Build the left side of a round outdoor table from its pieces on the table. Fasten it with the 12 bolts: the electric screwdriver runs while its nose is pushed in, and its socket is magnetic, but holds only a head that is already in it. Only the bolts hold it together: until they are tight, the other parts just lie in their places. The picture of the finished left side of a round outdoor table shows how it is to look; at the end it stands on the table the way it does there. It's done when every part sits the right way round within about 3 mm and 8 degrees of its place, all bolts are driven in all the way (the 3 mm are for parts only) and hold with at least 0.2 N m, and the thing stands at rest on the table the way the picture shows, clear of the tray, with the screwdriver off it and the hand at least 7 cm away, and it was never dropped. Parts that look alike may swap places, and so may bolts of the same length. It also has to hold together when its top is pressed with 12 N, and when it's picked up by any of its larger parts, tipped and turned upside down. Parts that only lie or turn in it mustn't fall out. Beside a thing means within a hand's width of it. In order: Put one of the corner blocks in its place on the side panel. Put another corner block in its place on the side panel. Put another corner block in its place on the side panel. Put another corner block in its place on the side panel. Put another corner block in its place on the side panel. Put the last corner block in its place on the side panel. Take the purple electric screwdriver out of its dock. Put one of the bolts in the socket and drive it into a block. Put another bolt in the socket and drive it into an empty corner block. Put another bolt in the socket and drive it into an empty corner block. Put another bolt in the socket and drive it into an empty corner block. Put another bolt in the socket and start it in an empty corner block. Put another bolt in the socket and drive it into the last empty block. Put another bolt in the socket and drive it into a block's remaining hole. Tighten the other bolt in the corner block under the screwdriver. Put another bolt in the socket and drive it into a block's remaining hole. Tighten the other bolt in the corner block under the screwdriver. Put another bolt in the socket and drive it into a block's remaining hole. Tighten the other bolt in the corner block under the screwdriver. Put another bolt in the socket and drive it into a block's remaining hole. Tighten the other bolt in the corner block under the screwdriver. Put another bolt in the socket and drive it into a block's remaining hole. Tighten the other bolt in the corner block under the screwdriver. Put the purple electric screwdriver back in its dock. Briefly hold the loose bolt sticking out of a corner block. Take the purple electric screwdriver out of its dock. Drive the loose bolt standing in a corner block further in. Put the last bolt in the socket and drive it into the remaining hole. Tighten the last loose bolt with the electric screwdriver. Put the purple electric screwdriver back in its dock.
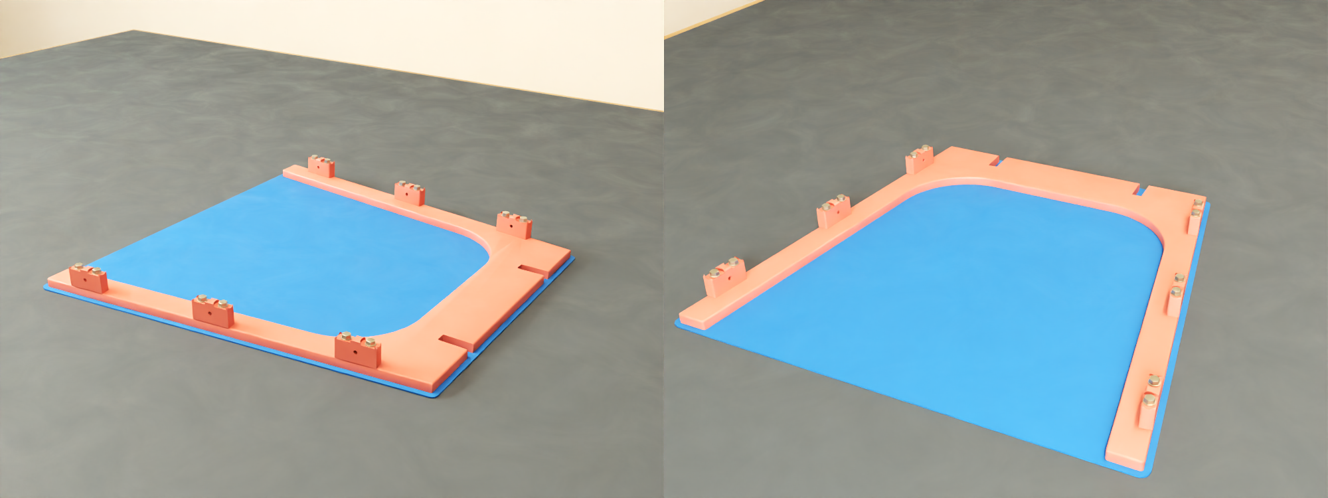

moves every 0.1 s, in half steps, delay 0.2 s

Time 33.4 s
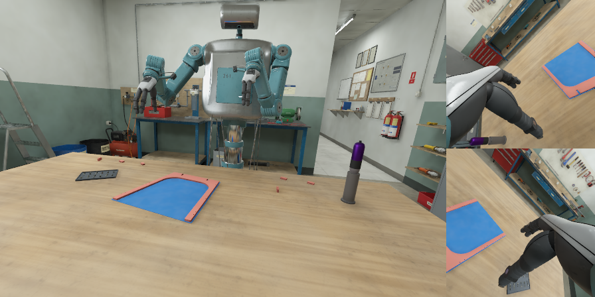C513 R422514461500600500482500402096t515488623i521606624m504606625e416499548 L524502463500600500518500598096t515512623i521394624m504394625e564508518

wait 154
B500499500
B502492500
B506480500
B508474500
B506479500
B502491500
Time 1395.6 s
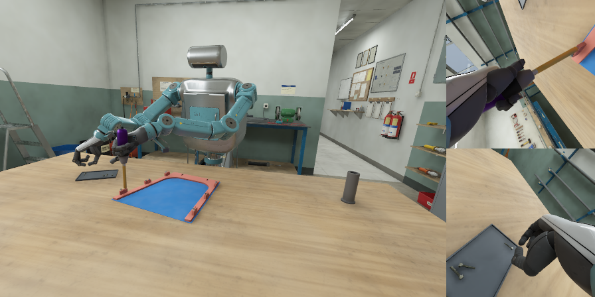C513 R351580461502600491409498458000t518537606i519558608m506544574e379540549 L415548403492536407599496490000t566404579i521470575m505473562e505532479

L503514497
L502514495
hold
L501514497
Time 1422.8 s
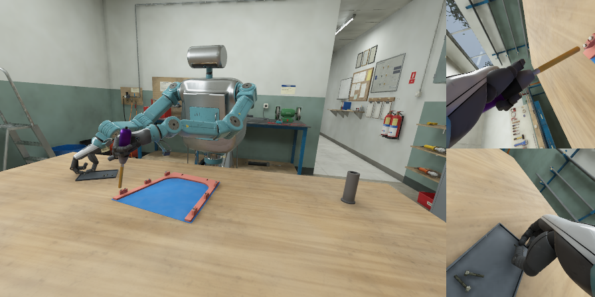C513 R351587457502600491409498458000t518537606i519558608m506544574e383539545 L419547395485544412598517492000t566404579i521470575m505473562e509530475

R501508502
R500500500500500500500i500500501
hold
hold
hold
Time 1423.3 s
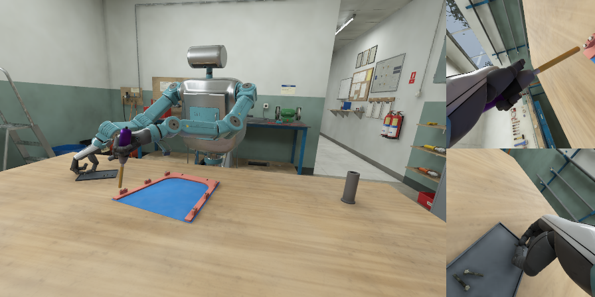C513 R351588457502600491409498458000t518537606i518557608m506544574e382540545 L419547395485544412598517492000t566404579i521470575m505473562e509530476

Ri499500501
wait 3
Rt500504500i501495500
hold
Rt500504500i501495499
R500502500t500504500
Rt500501499
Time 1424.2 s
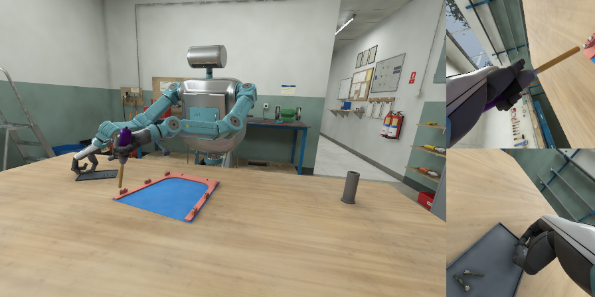C513 R351588457502600491409498458000t518540606i519553608m506544574e382540545 L419547395485544412598517492000t566404579i521470575m505473562e509530475

Rt500503497i500496497m500500497
R500502500i501495497
Rt501505497i501494497m500500497
Rm500500497
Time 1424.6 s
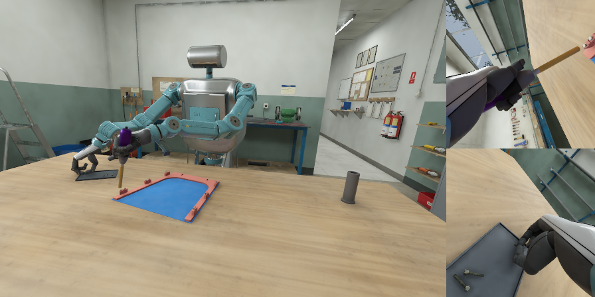C513 R351588457502600491409498458000t518540606i519552608m506544572e383540545 L419547395485544412598517492000t566404579i521470575m505473562e509530475

Rm500500497
R500502500m500500497
Rm500500497
Rm500500497
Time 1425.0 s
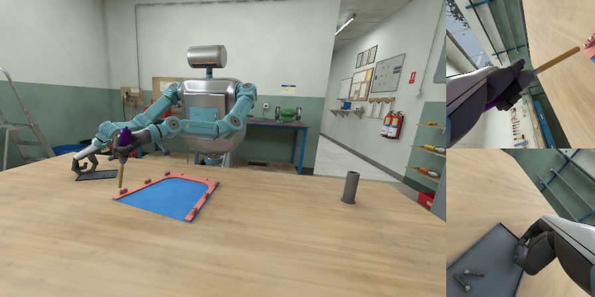C513 R351588457502600491409498458000t518539606i519552608m507544568e383540545 L419547395485544412598517492000t566404579i521470575m505473562e509530475

Rm500500497e522514495
Rm500500497
R503502501m500500497
R503500501m500501498
R508496503
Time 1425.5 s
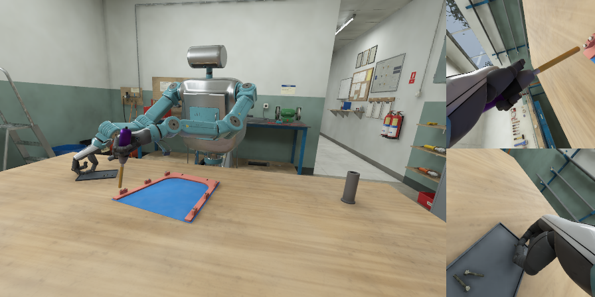C513 R351588457502600491409498458000t518539606i519552608m507544565e385541545 L419547395485544412598517492000t566404579i521470575m505473562e509529476

R512494503m500501499
R516496506
R518498507502500499500
R514502507
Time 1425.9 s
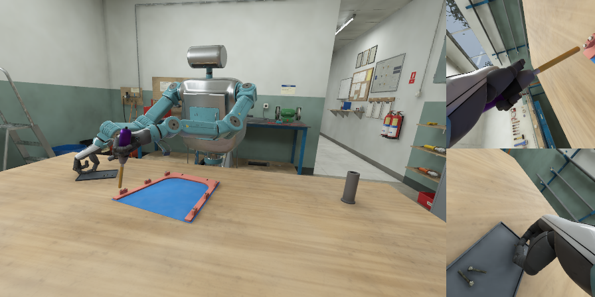C513 R353587458502600491409498458000t518539606i519552608m507545563e386543546 L419547395485544412598517492000t566404579i521470575m505473562e509529476

R508502503
hold
R502500499
hold
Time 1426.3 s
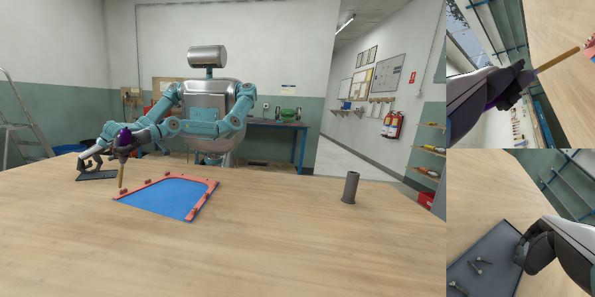C513 R355587459502600492409499458000t518539606i519552608m507545563e386543546 L419547395485544412598517492000t566404579i521470575m505473562e509529476

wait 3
R500500500
R498504501
R498506501
R498506501
hold
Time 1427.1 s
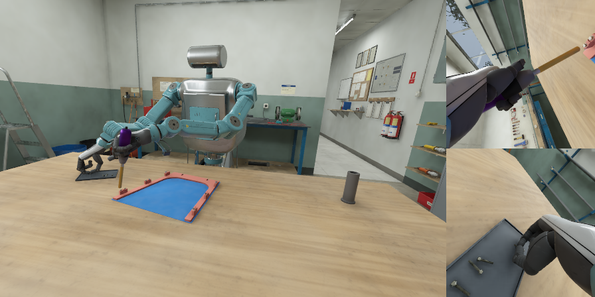C513 R355588459502600492409499458000t518539606i519552608m507545563e386544546 L419547395485544412598517492000t566404579i521470575m505473562e509529476

R500500500
hold
hold
R501500502
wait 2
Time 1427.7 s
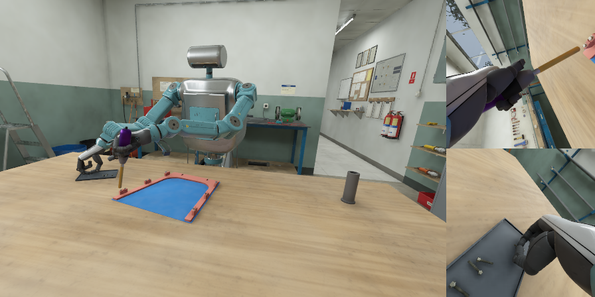C513 R355588459502600492409499458000t518539606i519552608m507545563e386544546 L419547395485544412598517492000t566404579i521470575m505473562e509529476

hold
Rt501504498i501496498
Rt500501500i500499500
Rt500499500i500501500
Rt500498500i500502500
Rt500497500i500503500
